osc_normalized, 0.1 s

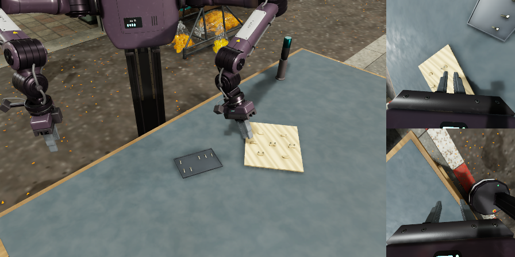R 504 -331 156, 0 0 -100, -100 0 0, 44. L 525 294 73, 38 28 -88, -77 -43 -47, 13. Base. Camera 1271 -79 772, -75 18 -64, 24 97 -1

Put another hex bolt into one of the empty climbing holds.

[0.000, 0.000, 0.000, 0.000, 0.000, 0.000, 0.20, -0.003, -0.070, 0.000, -0.069, -0.109, 0.104, 0.76, 0.000, 0.000, 0.000]
